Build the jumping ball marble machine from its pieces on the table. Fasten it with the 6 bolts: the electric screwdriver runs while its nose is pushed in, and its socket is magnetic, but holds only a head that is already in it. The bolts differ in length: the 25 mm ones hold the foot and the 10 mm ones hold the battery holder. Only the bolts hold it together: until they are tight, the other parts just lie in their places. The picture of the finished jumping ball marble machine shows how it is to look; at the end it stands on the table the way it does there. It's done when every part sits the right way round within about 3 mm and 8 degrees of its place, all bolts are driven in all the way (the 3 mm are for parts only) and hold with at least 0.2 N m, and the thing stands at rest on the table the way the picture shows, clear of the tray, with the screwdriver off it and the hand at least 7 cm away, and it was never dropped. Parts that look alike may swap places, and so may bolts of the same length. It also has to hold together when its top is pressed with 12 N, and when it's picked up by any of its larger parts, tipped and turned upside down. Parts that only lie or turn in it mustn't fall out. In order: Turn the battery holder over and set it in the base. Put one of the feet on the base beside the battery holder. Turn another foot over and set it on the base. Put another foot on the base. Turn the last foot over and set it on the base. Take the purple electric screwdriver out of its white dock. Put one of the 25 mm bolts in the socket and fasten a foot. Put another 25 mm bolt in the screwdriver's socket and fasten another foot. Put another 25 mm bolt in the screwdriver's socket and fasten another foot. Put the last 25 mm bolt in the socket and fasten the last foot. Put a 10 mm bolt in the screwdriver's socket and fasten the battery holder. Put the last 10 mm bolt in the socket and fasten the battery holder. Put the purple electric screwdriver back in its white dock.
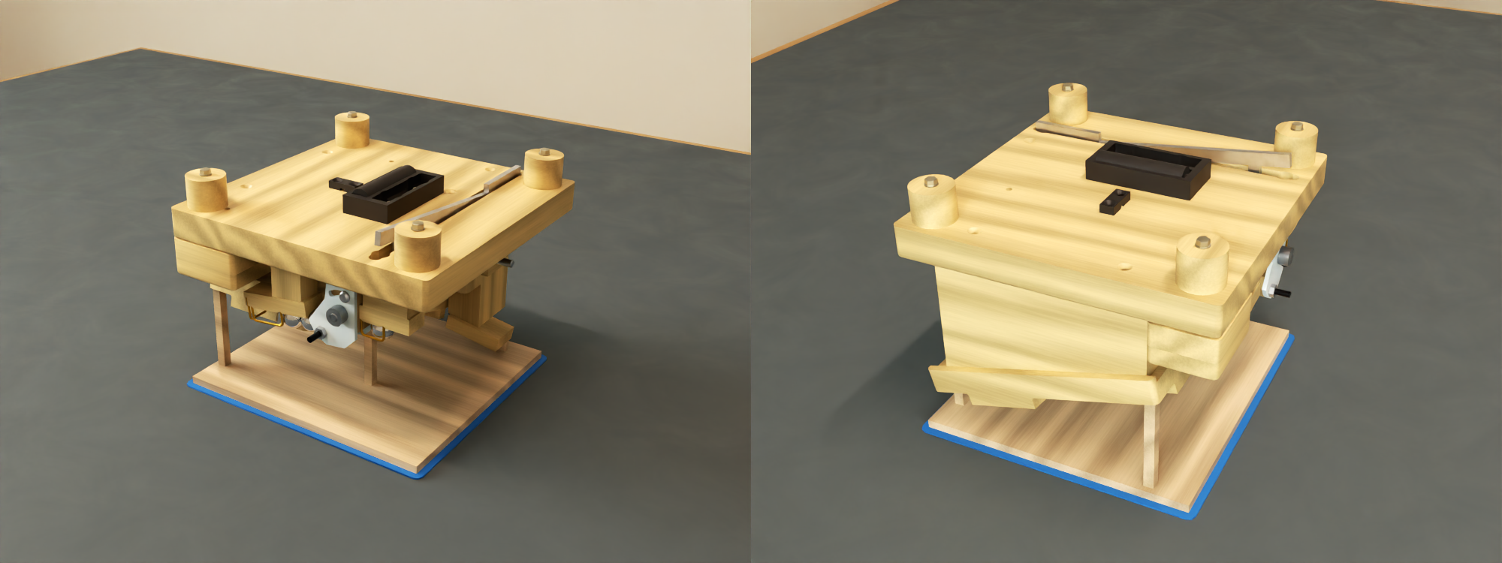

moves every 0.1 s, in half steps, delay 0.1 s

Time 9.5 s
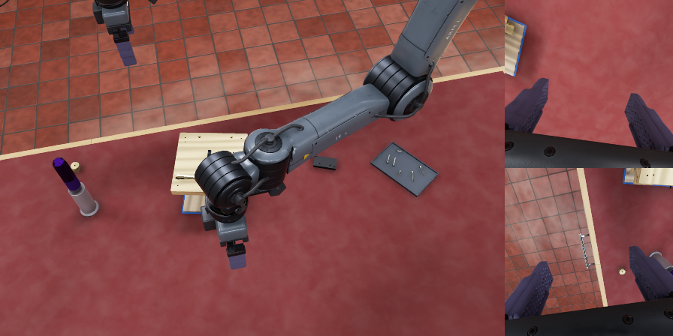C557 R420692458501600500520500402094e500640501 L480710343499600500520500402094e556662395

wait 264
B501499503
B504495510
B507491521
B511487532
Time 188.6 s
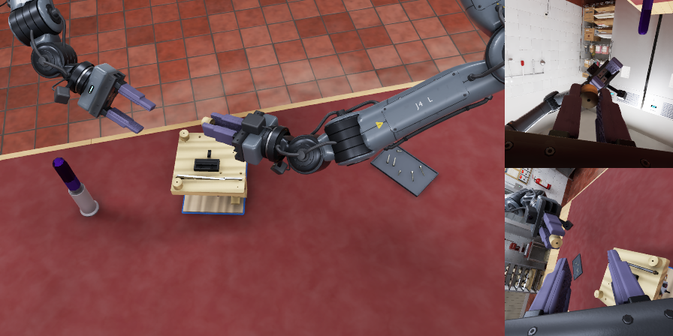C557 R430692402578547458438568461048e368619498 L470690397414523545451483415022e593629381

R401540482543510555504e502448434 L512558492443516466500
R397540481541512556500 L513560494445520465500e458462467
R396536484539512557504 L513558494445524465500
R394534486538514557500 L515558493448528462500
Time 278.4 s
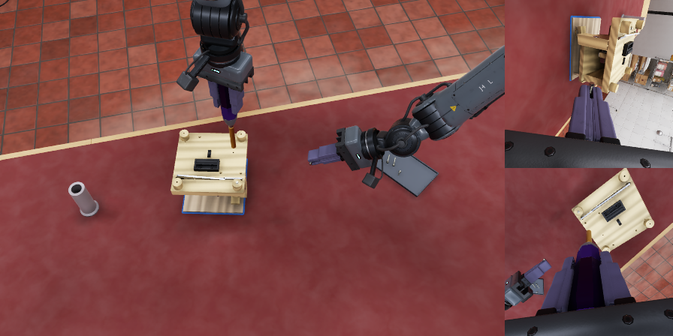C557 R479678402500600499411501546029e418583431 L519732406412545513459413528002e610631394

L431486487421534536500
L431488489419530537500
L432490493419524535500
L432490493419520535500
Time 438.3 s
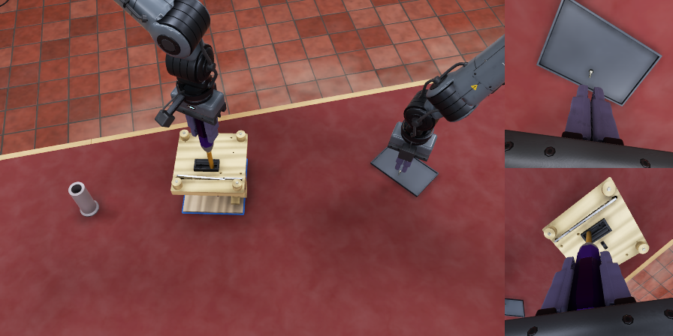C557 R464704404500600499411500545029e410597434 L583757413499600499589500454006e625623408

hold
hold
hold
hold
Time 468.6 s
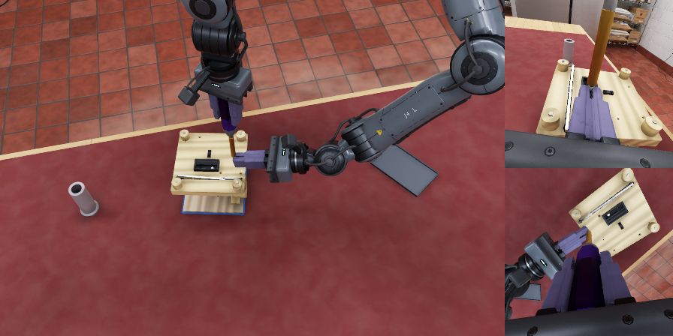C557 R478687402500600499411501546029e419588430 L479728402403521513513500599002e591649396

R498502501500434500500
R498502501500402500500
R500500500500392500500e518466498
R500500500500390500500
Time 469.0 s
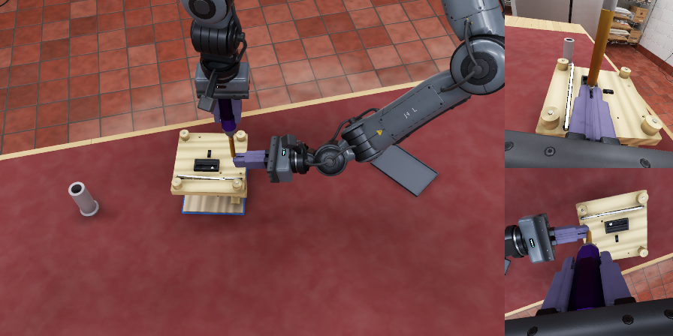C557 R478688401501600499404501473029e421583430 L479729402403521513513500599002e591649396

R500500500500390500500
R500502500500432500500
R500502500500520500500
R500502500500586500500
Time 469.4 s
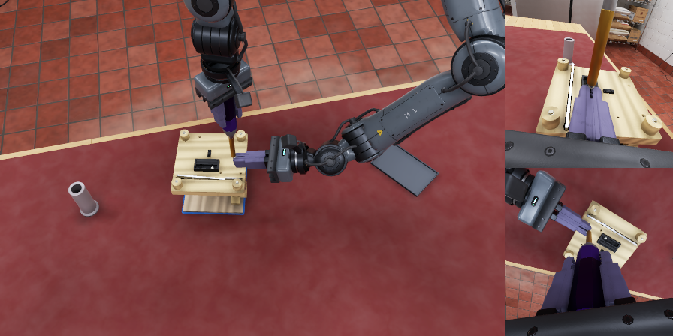C557 R478688401502600499415501447029e422579429 L480729402403521513513500599001e591649396

R500502500500608500500e487532500
R499502498501612502500
R499502498500612500500
R499504498500590500500
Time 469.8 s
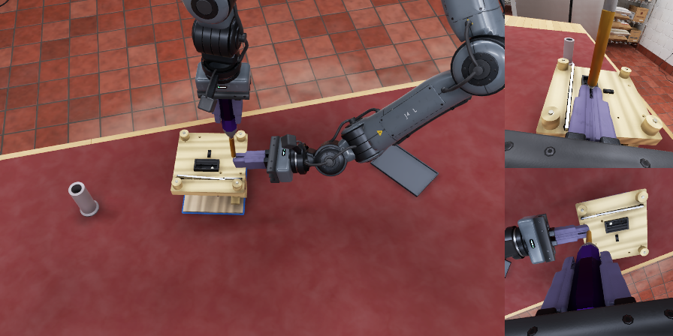C557 R478688402501600499406501534029e419587430 L480729402403521513513500599002e591649396

R500504500500546500500
R500502500500514500500
hold
hold
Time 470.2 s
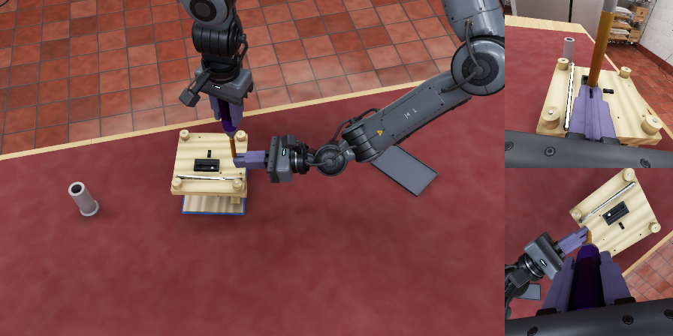C557 R478688402501600499411501546029e418589430 L479729402403521513514500599002e591649396

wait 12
R499500498
R499496498500496500500
R499496498500462500500
R499500498500420500500e514472498
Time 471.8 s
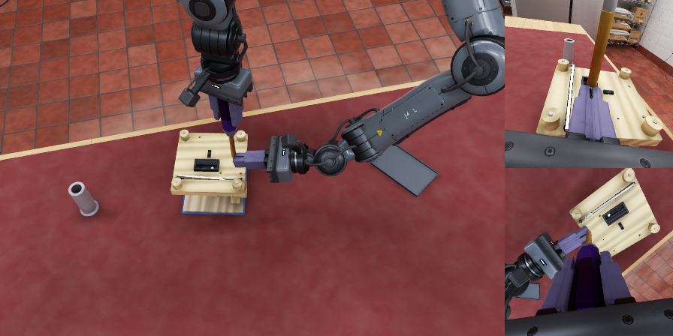C557 R478687402501600499404501527029e419588430 L479728402403521513513500599002e591649396

R500502500498396501500
R500500500498390501500
R500500500498390501500
R499502498500396500500e521466500
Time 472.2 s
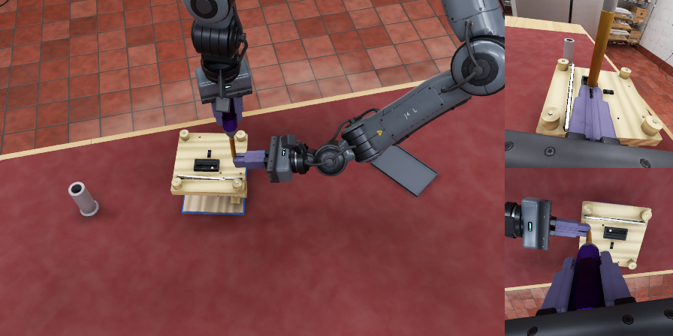C557 R478688401502600499410501456029e422581430 L479728402403521513513500599002e591649396

R498502501500464500500
R500500500498552501500
R498500501499600503500
R499500498501610502500
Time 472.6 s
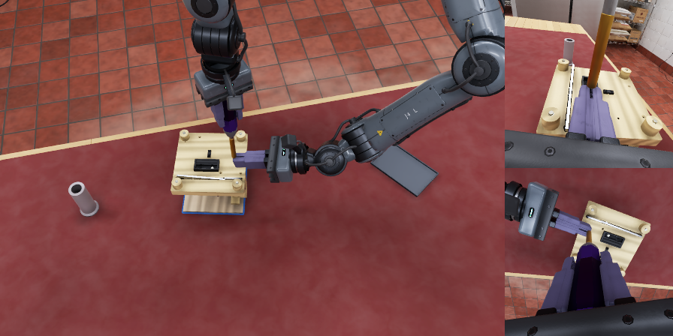C557 R478688401501600499401501483029e421582430 L479728402403521513514500599001e591649396

R499500498501610502500e487532500
R498500501500608500500
R498500501500572500500
R497500499500528500500
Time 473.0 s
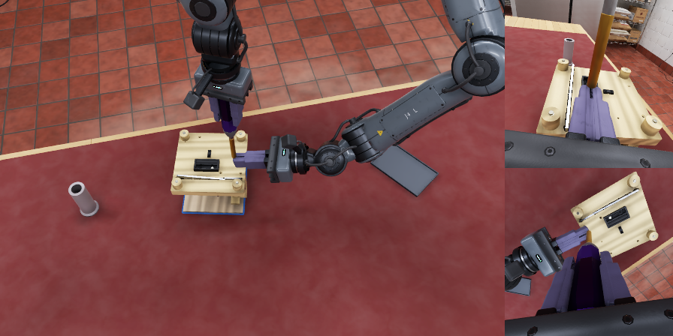C557 R478688402501600499410501543029e418589430 L479728402403521513514500599002e591649396

R499500498
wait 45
L500500500500500500516
hold
hold
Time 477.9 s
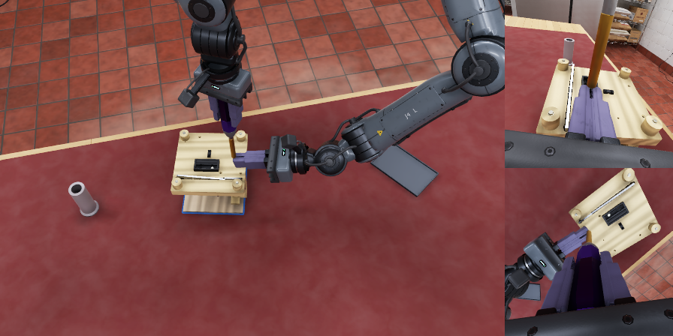C557 R478688402501600499411501546029e418589430 L479728402403521513513500599002e591649396

hold
hold
hold
hold
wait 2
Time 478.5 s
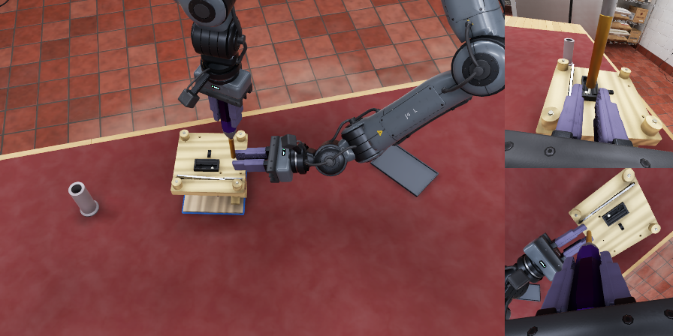C557 R478688402500600499411501546029e418589430 L479728402403521513513500599018e591649396

L506500498
L514496498
R489502499 L528492495501500496500
R477504501 L539486489505498490500
R458508505 L542480480510496478500
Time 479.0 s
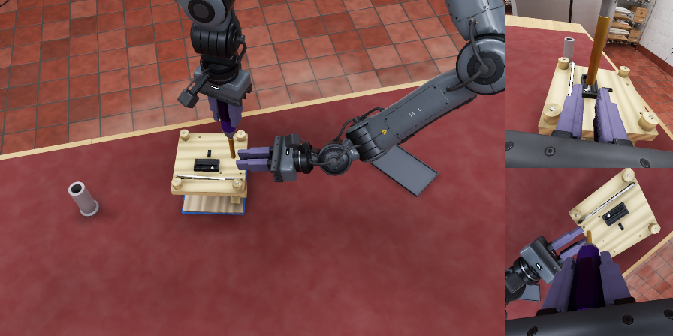C557 R475689402500600499411501546029e416589431 L485727401404524513513498599018e596645395

R440514509e458496520 L542476474515494463500
R431518508 L538468467519490450500
R434520503 L536462461523486440500
R451516503 L538460460521482436500
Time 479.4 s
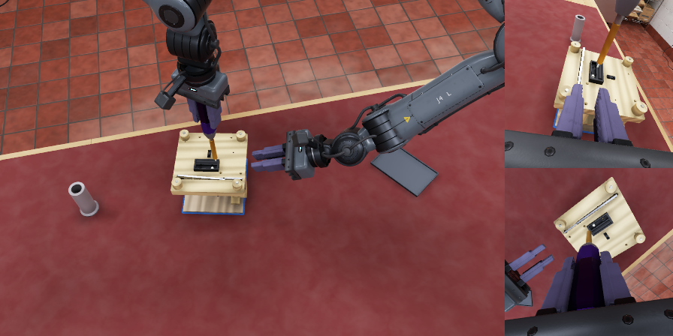C557 R462693404501600499411501546029e406590436 L494720394417555511501481598018e604627389

R470506504 L539456460519478435500
R486500502 L541456457516474434500
L543454457514472434500
L543452457511470436500
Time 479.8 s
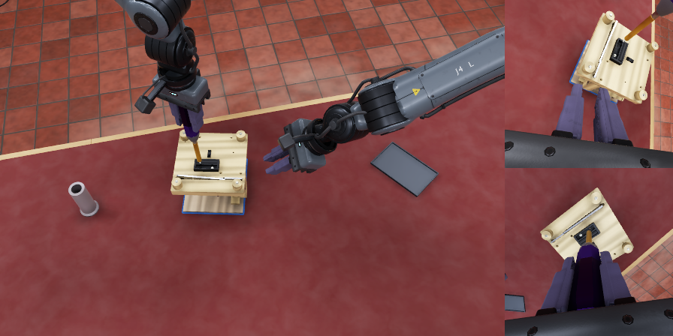C557 R458694404500600499411501545029e403590437 L502711387446584508476475594018e603614383

L541448457504468436500
L536452461502470441500
L531460465498472450500e413468453
Re502498499 L524472475498480463500e430466466
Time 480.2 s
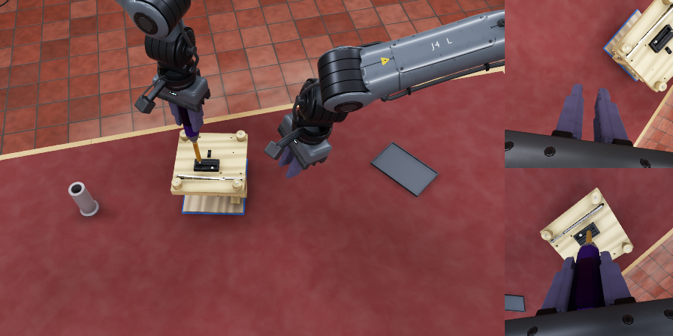C557 R457694404500600499411501546029e403590438 L510701378486599503447490584018e587606373

R500498500 L517480486499488477500e451466478
L508490493500494487500
hold
hold
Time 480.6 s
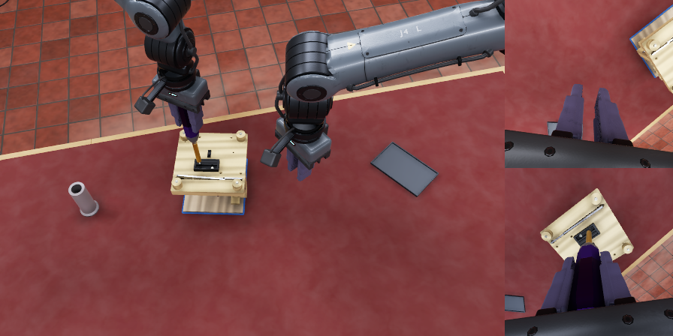C557 R458694404501600499411501546029e403590438 L514697375501600501439499579018e581602370

hold
hold
hold
hold
R500498500
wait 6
R500502500
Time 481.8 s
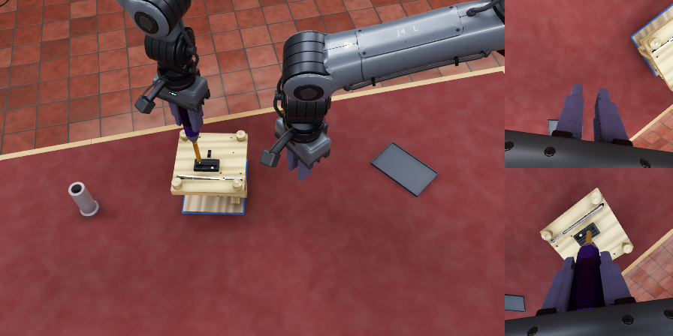C557 R458694404500600499411501546029e403591438 L514697375501600502439499579018e581602370

R499510498e507500496
R500516500 Le501498502
R500520500
R499520504
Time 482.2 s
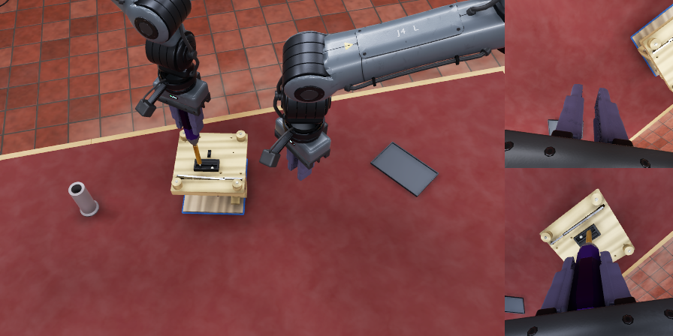C557 R457698404500600499411501546029e404592437 L514698375501600502439499579018e581602370

R500508500
R499502498
hold
hold
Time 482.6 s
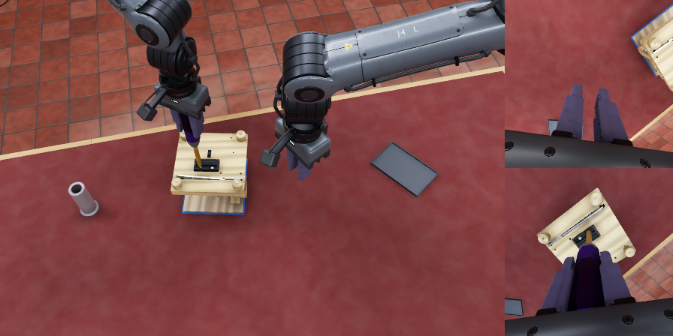C557 R457699404500600499411501546029e404593437 L514697375501600502439499579018e581602370

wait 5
R498500501
R499502503
R499502503
R500502500
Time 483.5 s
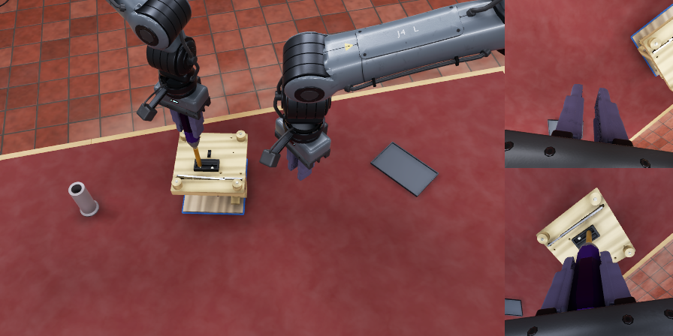C557 R457700405500600499411501546029e404593437 L514697375501600502439499579018e581602370

R500502500
hold
R500500500
hold
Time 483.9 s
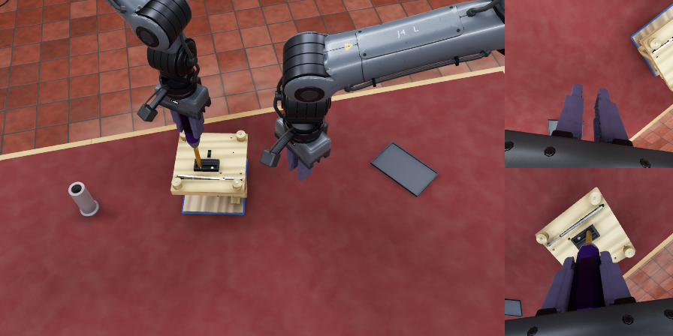C557 R457701405500600499411501546029e404594437 L514697375501600502439499579018e581602370

hold
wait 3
R501498497
R501498496
hold
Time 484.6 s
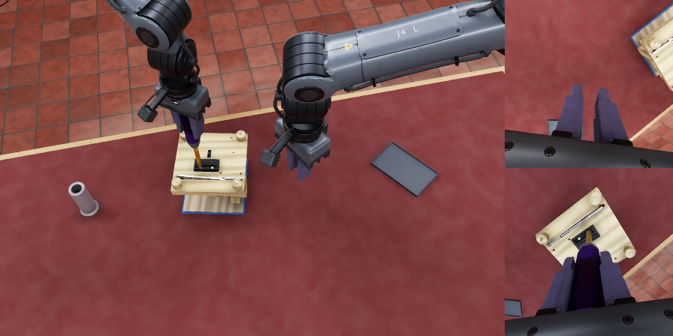C557 R457701404500600499411501546029e404594437 L514697375501600502439499579018e581602370

hold
R500500500
hold
R500498500
hold
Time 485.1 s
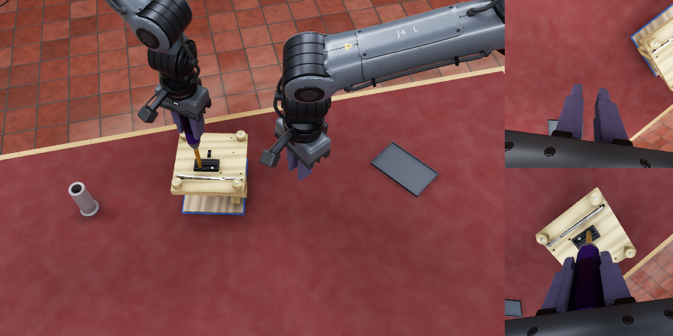C557 R457701404500600499411501546029e404594437 L514697375501600502439499579018e581602370

hold
R500498500
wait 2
R498504501
R498510501
R500512500
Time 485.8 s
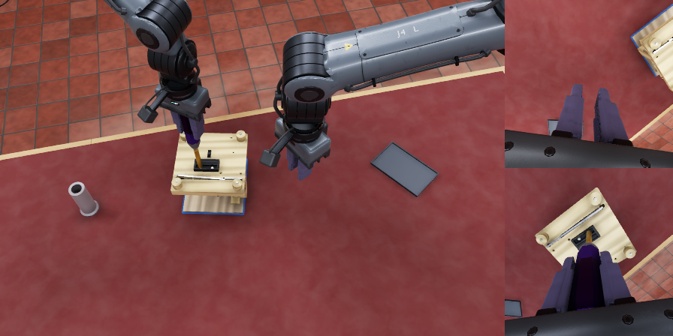C557 R457702404501600499411501545029e404595437 L514697375501600502439499579018e581602370

R500508500
R500508500
R500508500
hold
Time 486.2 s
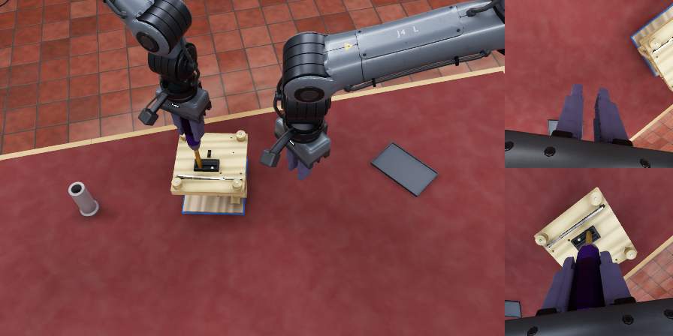C557 R457703404501600499411501545029e405595437 L514697375501600502439499579018e581602370

hold
hold
R498506501
hold
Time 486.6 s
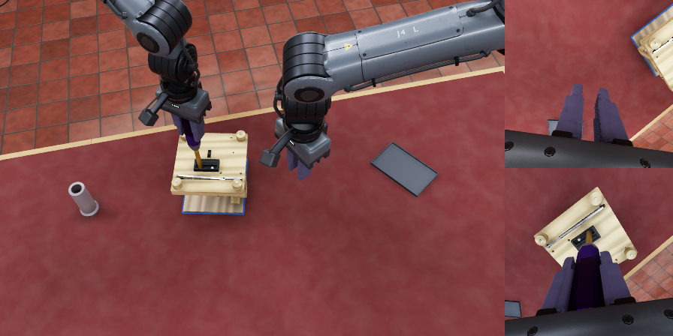C557 R457703404501600499411501545029e405595437 L514697375501600502439499579018e581602370

R499506503
hold
R501506502
R500506500
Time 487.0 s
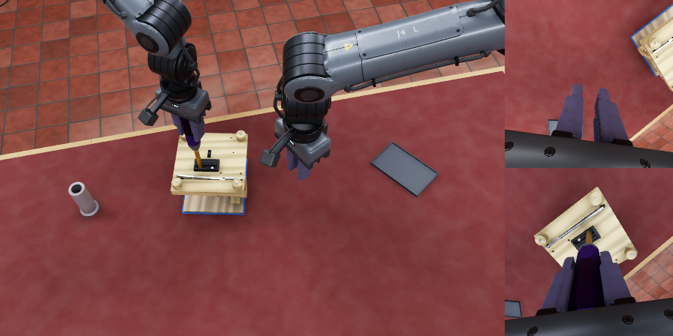C557 R457703404501600499411501545029e404595437 L514697375501600502439499579018e581602370

hold
hold
hold
hold
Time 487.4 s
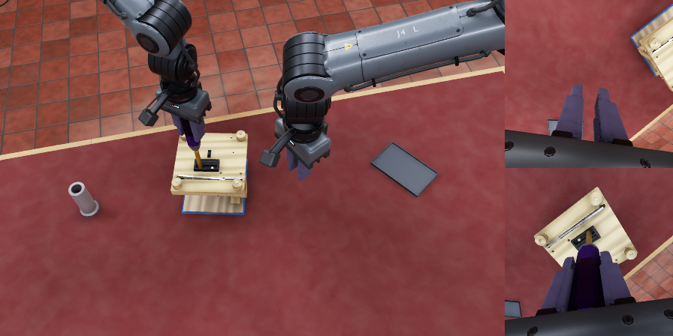C557 R457703404501600499411501545029e405595437 L514697375501600502439499579018e581602370

hold
hold
hold
hold
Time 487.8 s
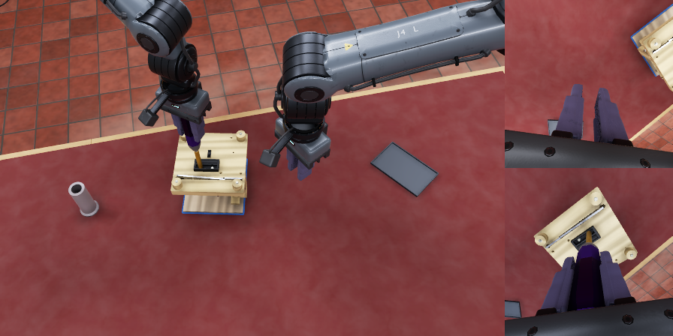C557 R457703404501600499411501545029e405595437 L514697375501600502439499579018e581602370

hold
hold
hold
R498506501
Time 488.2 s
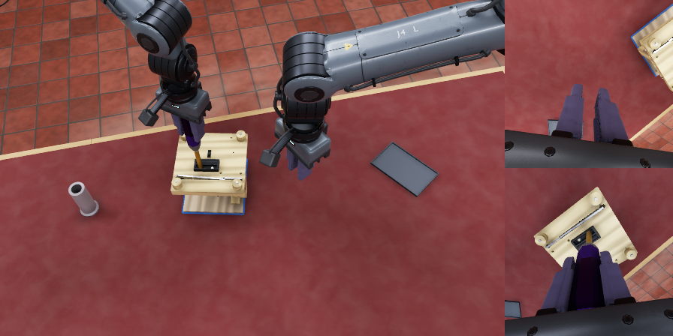C557 R457703404501600499411501545029e405596437 L514697375501600502439499579018e581602370

hold
hold
hold
R498506501
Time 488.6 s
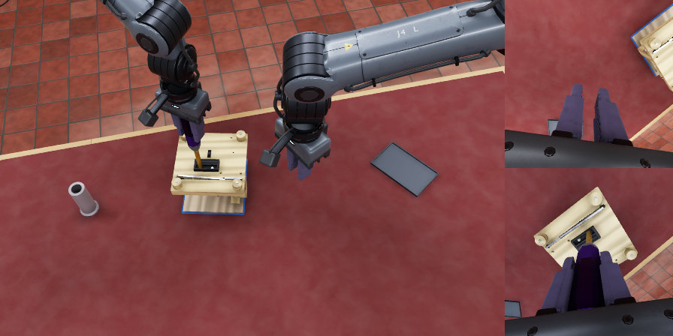C557 R457703404501600499411501545029e404596437 L514697375501600502439499579018e581602370

hold
R500506500
hold
R500506500
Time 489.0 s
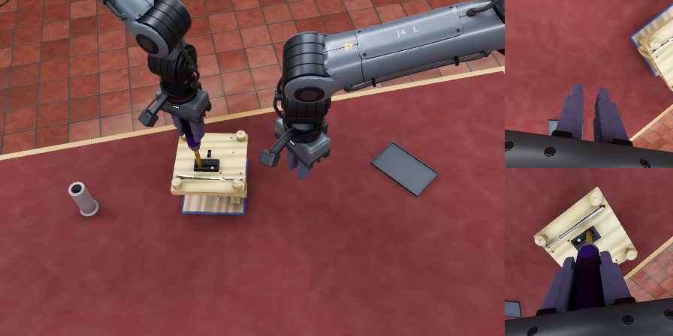C557 R457703404501600499411501545029e405596437 L514697375501600502439499579018e581602370

R498506501
hold
R498506501
hold
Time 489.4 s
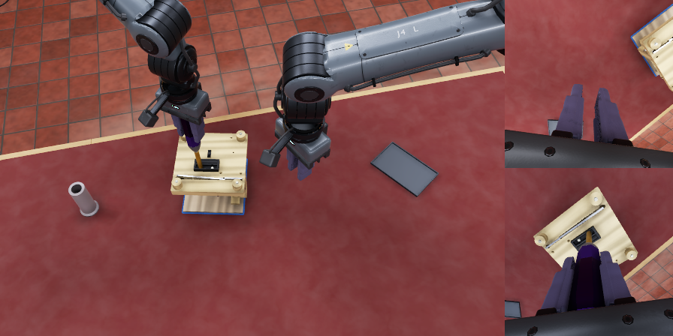C557 R457704404501600499411501545029e405596437 L514697375501600502439499579018e581602370

hold
R498508501
hold
hold
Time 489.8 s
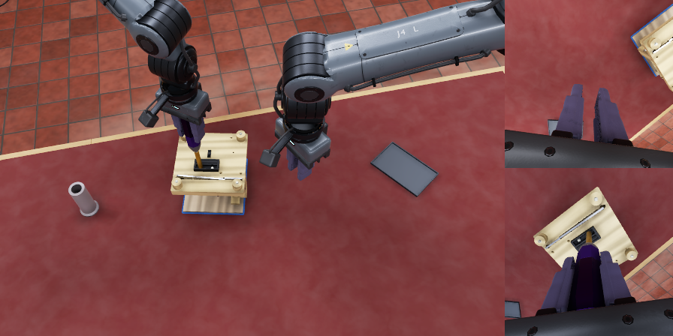C557 R457704404501600499411501545029e405596437 L514697375501600502439499579018e581602370

hold
hold
hold
hold
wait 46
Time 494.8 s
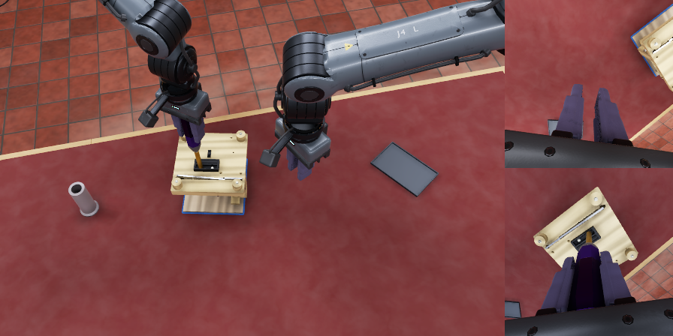C557 R457704404501600499411501545029e405596437 L514697375501600502439499579018e581602370

hold
hold
hold
hold
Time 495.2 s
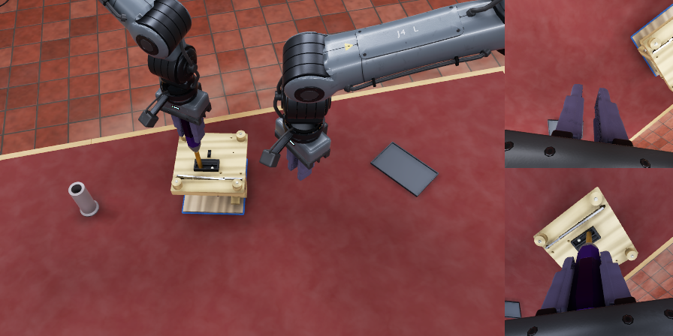C557 R457704404501600499411501545029e405596437 L514697375501600502439499579018e581602370

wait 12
R499502503
R499494503
R490482501499506503500
R479472500501514502500
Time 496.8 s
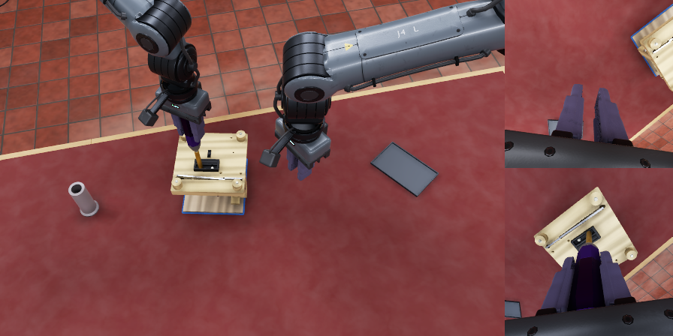C557 R457703405501600499411501546029e403595437 L514697375501600502439499579018e581602370

R458466495501524502500 L497500499
R440472490501536502500 L497500499
R425484489500548500500
R412498487500554500500
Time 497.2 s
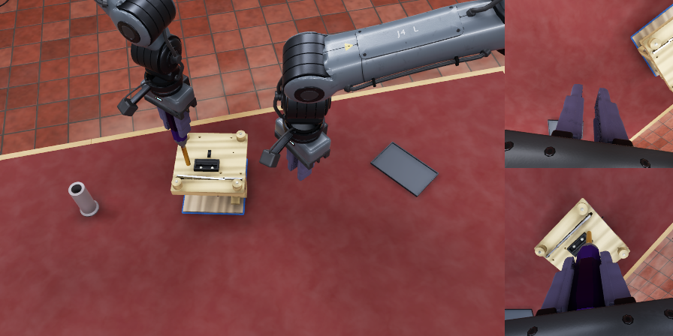C557 R447697403500600499424501565029e395592443 L514697375501600502439499579018e581602370

R401504486500558500500e456502540
R398504485500558500500 Le502500499
R398506485500558500500e464506537
R400508490500558500500 L501502502500500500500
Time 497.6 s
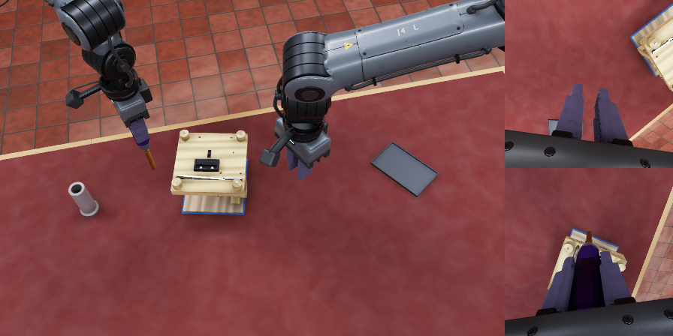C557 R423698401500600500464500593029e386594452 L514698375501600502439499579018e581601370

R401502486498558501500
R403508487500558500500
R406506489500558500500
R403508487501558502500
